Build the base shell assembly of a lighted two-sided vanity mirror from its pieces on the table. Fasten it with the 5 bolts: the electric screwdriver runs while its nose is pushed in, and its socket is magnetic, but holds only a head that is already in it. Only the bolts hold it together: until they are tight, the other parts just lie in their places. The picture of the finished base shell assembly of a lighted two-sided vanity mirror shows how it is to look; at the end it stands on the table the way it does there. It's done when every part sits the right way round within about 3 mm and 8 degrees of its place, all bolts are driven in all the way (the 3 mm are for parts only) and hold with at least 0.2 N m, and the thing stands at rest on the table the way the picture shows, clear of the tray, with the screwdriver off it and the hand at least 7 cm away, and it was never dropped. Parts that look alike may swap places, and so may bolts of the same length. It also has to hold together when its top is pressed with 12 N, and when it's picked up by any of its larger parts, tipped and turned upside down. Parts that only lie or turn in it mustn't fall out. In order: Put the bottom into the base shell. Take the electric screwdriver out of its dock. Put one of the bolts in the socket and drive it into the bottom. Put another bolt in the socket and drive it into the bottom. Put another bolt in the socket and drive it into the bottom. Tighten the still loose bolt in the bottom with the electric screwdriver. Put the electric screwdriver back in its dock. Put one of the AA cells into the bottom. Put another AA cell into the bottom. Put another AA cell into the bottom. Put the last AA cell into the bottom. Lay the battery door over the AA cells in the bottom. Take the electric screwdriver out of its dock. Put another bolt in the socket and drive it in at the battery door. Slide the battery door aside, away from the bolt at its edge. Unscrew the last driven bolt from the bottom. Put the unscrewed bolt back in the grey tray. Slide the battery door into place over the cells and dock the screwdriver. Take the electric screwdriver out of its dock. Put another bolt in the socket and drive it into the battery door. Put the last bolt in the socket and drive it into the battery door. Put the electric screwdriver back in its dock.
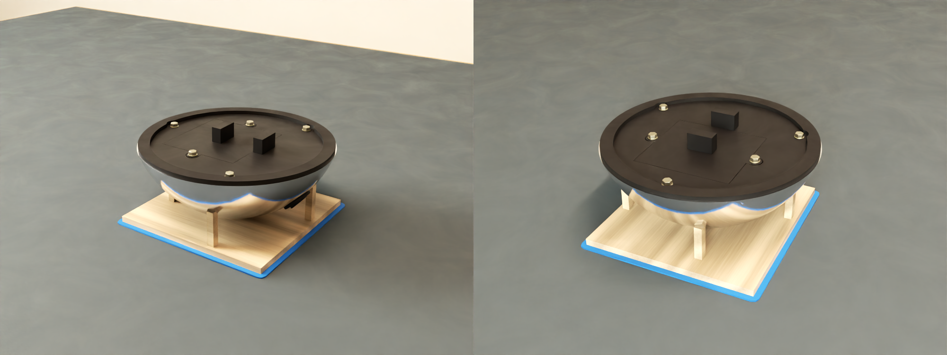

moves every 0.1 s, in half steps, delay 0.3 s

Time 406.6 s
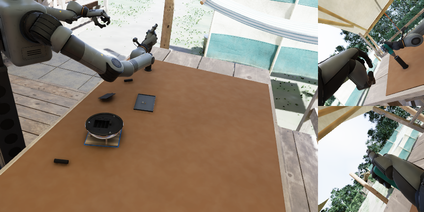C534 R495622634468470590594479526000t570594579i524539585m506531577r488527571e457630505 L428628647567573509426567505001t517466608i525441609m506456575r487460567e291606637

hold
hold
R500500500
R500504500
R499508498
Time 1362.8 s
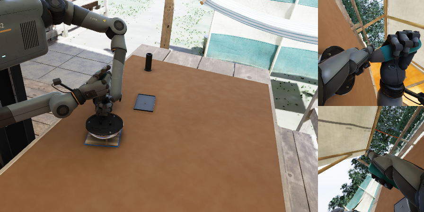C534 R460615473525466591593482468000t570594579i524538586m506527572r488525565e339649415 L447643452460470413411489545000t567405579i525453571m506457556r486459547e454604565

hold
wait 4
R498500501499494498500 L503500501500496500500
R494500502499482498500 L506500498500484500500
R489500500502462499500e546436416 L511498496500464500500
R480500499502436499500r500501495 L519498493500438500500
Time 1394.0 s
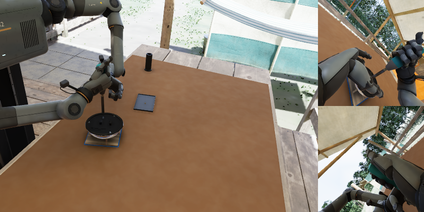C534 R455608474482466592598483512000t571593579i524536585m506526571r488523563e356623391 L456643475475510404403493524071t517513621i529394623m506456575r487460566e443584591

L510472503489496534500
L509470501487496534500
L511470500484496533500
L513470500484494533500
L513470500484494533500
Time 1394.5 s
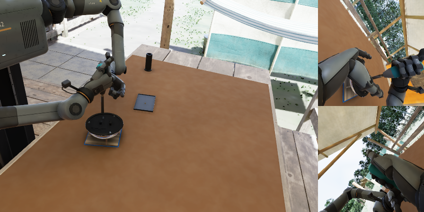C534 R456608474480465592598485515000t571593579i524536585m506526571r488523563e357621390 L459637476477494403408471524071t517513621i529394623m506456575r487460566e442581592

L510470499484494533500
L510472499484492533500e500488500
Re497506503 L510474499484492533500t500495502i500502501
L513478500484492531500t500498501
L514484503484492531500t500495502i500503501
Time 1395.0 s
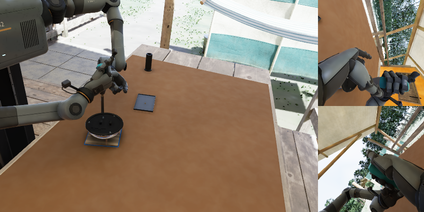C534 R456608474480465592598485515000t571593579i524536585m506526571r488523563e357621390 L463628477487473405420447526071t517513621i529394623m506456575r487460566e441579593

L513488506482492532500t500498501i500504501
L511492507482492532500t499500500i500501500
L511494507482490532500t500496500i500503500
L512496504481490530500t500495501i500506501
L512498504481490530500t500484503i499516503m500500498r500500498
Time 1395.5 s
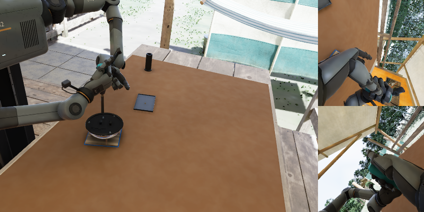C534 R456608474480465592598485515000t571593579i524536585m506526571r488523563e357622391 L469623478507455411439428532065t517509623i529398625m506456575r487460566e441578593

L512500504481490530500t500472502i498528501m500500497r500500497
L510500505478490529500t500474501i498526500m500500497r500500497e506506494
L508500506478490529500t501472498i498526496m500500497r500500497
L508502504478490529500t501485496i499513496m500500497r500500497
L508504504478490529500t501483494i499514494m500500497r500500497
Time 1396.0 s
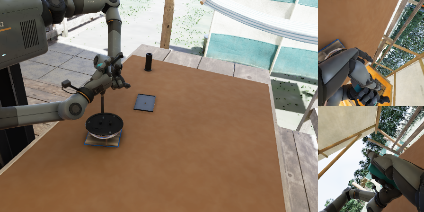C534 R456608474480465592598485515000t571593579i524536585m506526571r488523563e357622391 L473622480527446420456420540041t517494626i527415627m506456573r487460565e441580593

L508506504478490529500t500497497i500502498m500500497r500500497
L508508504478490527500t501495497i500504498m500500497r500500497
L507508502478488527500t500504500i501495501m500500497
L507510502478488527500t500497499i500502499m500500497r500499498
L507510502476490528500t500504501i501496501m500500497r500499498
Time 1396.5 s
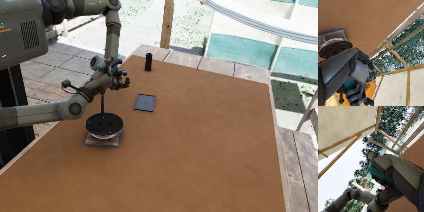C534 R456608474480465592598485515000t571593579i524536585m506526571r488523563e357622391 L477624483551441438475420555000t518464621i525442621m506456568r487459560e443584591

L507510502478490527500t500497499i500503498
L504510501477488525500t500504501i501497501m500499498r500499498
L504512501475488526500t500497498i500503498r500499499
L504512501475488526500t500503501i501497501m500499498r500499499
L504512501475488526500t500497498i500503498m500499499r500499500e506518487
